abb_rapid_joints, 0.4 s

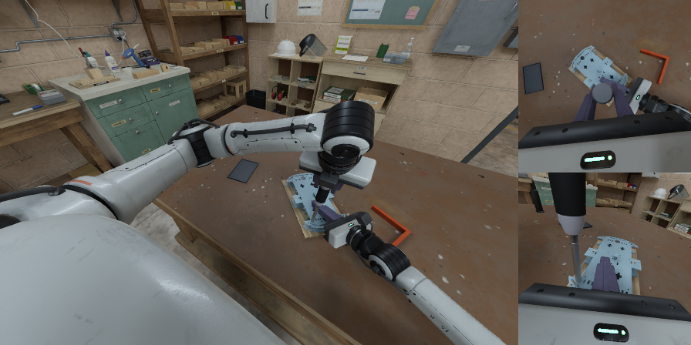R joints 43 26 -73 85 -138 11 8, 564 79 54, 54 77 -34, 82 -57 0, 0. L joints 75 22 -68 110 52 -106 79, 507 67 212, 47 3 -88, 7 -100 0, 34. Torso joints 345. Base. Head 33 43. Camera 139 45 560, 61 40 -68, 54 -84 0
T_ROB_R: MoveAbsJ [43.3,25.5,-73.4,85.0,-138.1,11.0,7.5], vmax, fine, tool0;
T_ROB_R: g_MoveTo 0.0;
T_ROB_L: MoveAbsJ [74.9,21.8,-67.9,109.9,52.4,-106.4,78.8], vmax, fine, tool0;
T_ROB_L: g_MoveTo 34.2;
Set_torso [345.3];
Set_base [0.0,0.0,0.0];
Set_head [33.0,43.0];

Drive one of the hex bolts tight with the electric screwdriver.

T_ROB_R: MoveAbsJ [43.4,25.4,-73.8,84.7,-137.9,11.4,7.5], vmax, fine, tool0;
T_ROB_R: g_MoveTo 0.7;
T_ROB_L: MoveAbsJ [75.0,21.7,-67.8,109.9,52.4,-106.5,78.7], vmax, fine, tool0;
T_ROB_L: g_MoveTo 24.3;
Set_base [0.0,-0.1,0.0];
